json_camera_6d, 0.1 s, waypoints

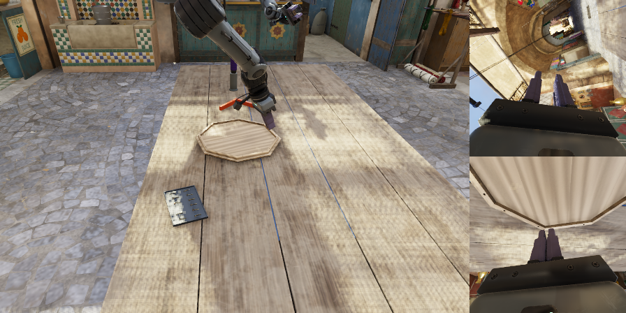R 134 -120 1163, 34 72 60, -38 -48 79, 6. L 262 -614 1309, 5 35 -94, 59 74 31, 27. Base. Camera 595, 1 -84 -54
{"right": {"position": [0.134, -0.120, 1.163], "rotation": [-0.858, 0.502, -0.110, -0.381, -0.478, 0.791], "gripper": 0.006}, "left": {"position": [0.262, -0.614, 1.309], "rotation": [-0.803, 0.570, 0.173, 0.594, 0.743, 0.308], "gripper": 0.027}, "base": [0.000, 0.000, 0.000]}

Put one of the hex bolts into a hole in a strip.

{"right": {"position": [0.147, -0.120, 1.181], "rotation": [-0.839, 0.543, -0.044, -0.357, -0.487, 0.797], "gripper": 0.000}, "left": {"position": [0.261, -0.614, 1.309], "rotation": [-0.807, 0.565, 0.170, 0.588, 0.746, 0.312], "gripper": 0.027}, "base": [0.000, 0.000, 0.000]}
